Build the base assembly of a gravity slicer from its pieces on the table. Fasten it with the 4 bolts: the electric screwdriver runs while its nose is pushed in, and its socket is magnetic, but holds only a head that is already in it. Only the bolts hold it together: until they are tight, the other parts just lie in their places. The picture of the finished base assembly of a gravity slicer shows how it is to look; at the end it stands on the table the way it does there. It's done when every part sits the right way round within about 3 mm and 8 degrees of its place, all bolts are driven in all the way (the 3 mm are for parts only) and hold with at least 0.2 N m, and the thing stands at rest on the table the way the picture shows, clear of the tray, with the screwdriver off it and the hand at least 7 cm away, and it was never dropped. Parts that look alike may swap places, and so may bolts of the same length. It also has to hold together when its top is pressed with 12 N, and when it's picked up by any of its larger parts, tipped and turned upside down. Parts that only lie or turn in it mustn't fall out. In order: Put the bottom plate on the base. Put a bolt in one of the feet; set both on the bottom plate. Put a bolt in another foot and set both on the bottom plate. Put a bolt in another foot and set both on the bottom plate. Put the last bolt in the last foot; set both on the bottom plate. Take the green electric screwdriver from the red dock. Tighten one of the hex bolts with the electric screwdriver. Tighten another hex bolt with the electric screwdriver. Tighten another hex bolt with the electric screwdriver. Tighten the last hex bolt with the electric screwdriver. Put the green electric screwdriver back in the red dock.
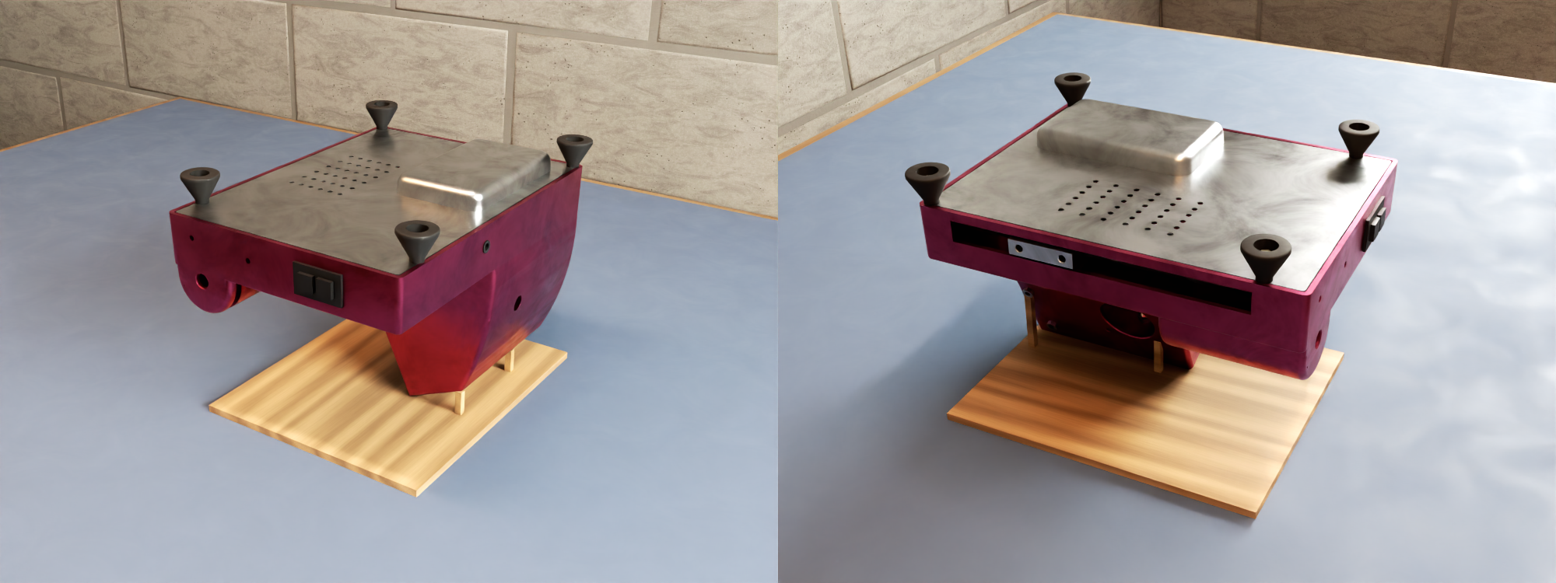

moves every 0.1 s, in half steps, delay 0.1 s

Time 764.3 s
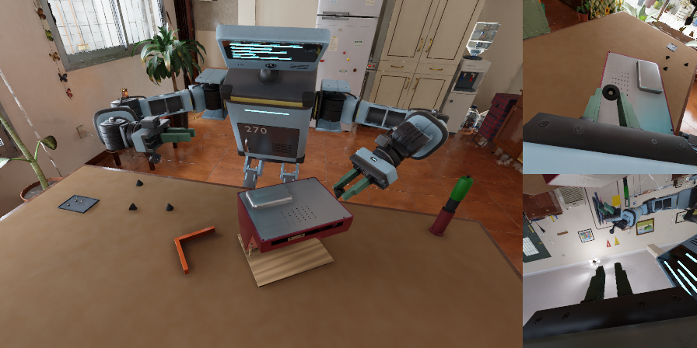C533 R462570399598489481519501598018e382587481 L559602378424557468462501592028e650581455

L519538494
L507522496
L502510499
hold
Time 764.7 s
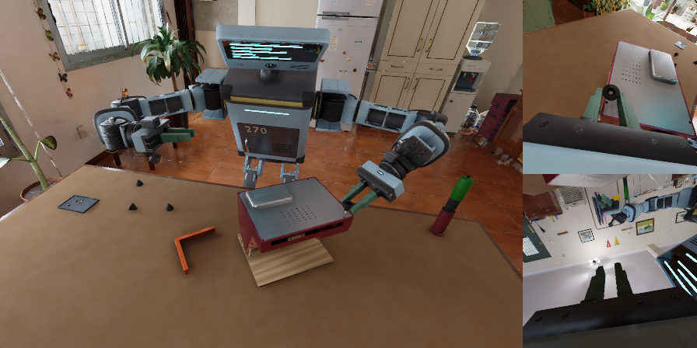C533 R462570399598489481519501598018e382587481 L563608377425557466460501591028e651583457

hold
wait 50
L500502500
L500508500
L499516498
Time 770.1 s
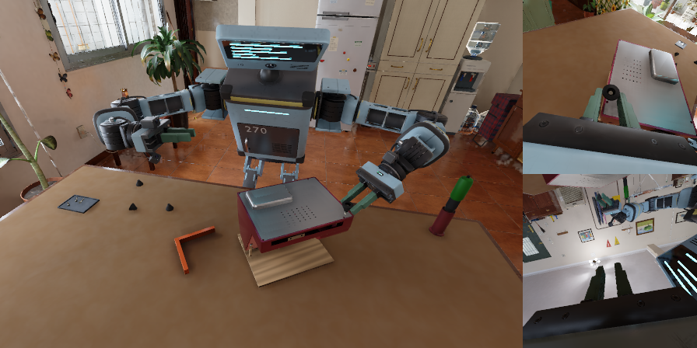C533 R462570399598489481519501598018e382587481 L563609377425557466460501591028e651583457

L499518498
L500518500
L501514502
L501512502
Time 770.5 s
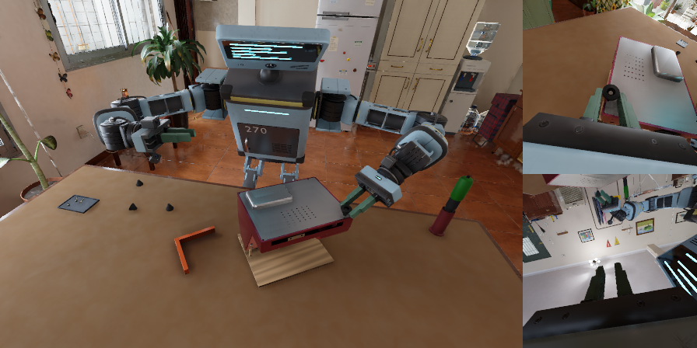C533 R462570399598489481519501598018e382587481 L563613377425557466460501591028e651584457

L500510500
L500508500
L500506500
L500502500
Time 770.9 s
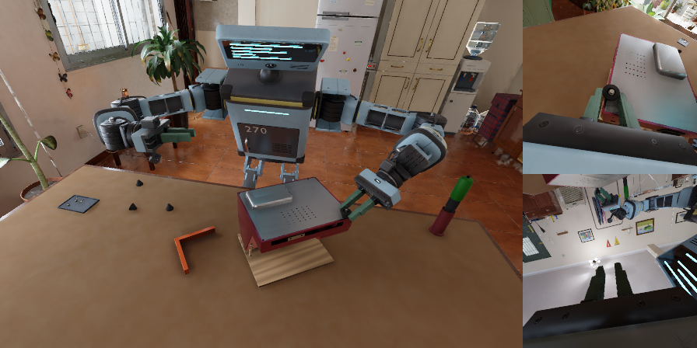C533 R462570399598489481519501598018e382587481 L563615377425557466460501591028e651584457

hold
hold
hold
hold
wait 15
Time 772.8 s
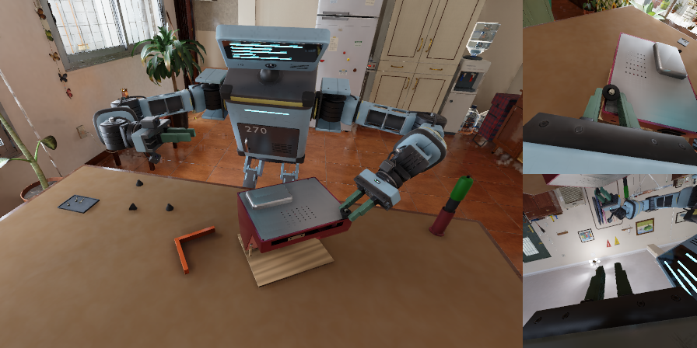C533 R462570399598489481519501598018e382587481 L563615377425557466460501591028e651584457

hold
hold
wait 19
L500498500
L500496500
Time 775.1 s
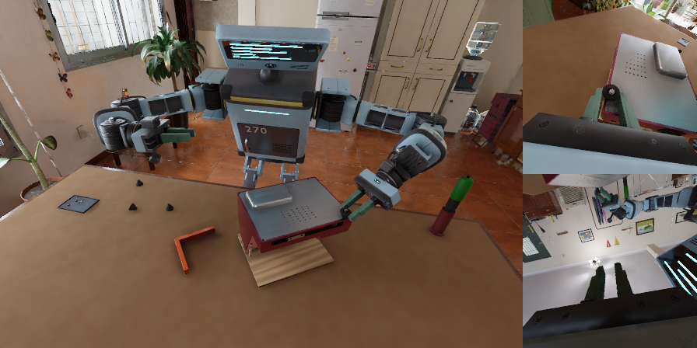C533 R462570399598489481519501598018e382587481 L563615377425557466460501591028e651584457

hold
L503498500
L501498502
L498498501
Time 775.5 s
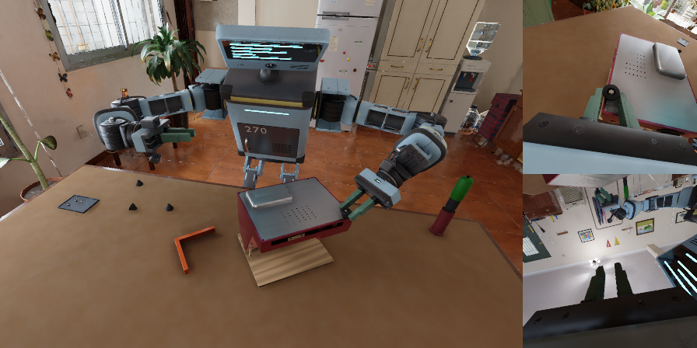C533 R462570399598489481519501598018e382587481 L563614377425557466460501591028e651584457

L497500500
L497500497
hold
L501500502
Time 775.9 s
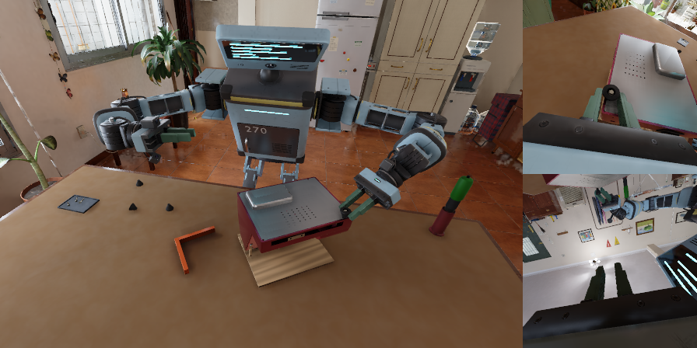C533 R462570399598489481519501598018e382587481 L563614377425557466460501591028e651584457

L501502502
L500506500
hold
hold
